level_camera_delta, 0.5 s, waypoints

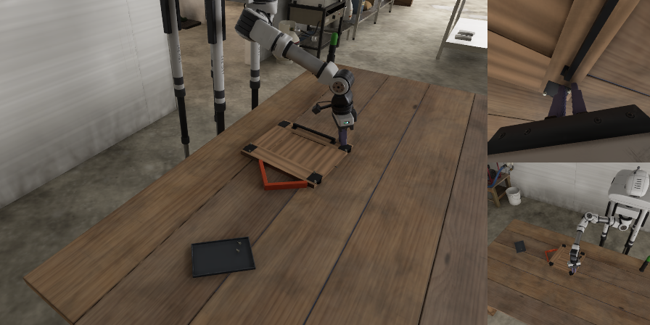R 355 643 988, 19 98 0, -1 0 100, 12. Base. Camera 672, 0 60 80, 100 0 0

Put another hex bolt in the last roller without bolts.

R498473500500490501503
